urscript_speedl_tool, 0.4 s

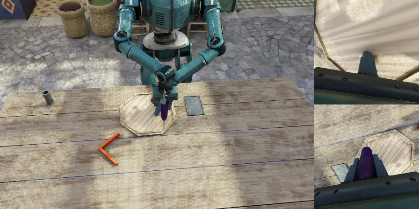R 38 877 765, 0 100 0, -100 0 -8, 34. L -1 1040 864, -33 92 -20, 84 38 39, 0. Base. Camera 1064, 0 75 67, 100 0 0

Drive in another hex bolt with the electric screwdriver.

speedl(in_tool([0.000, 0.001, 0.002, 0.00, 0.00, 0.00]), a=5) # right
rq_move(255) # right
speedl(in_tool([0.000, 0.000, 0.000, 0.00, 0.00, 0.00]), a=5) # left
rq_move(255) # left
set_base([0.000, 0.000, 0.000])
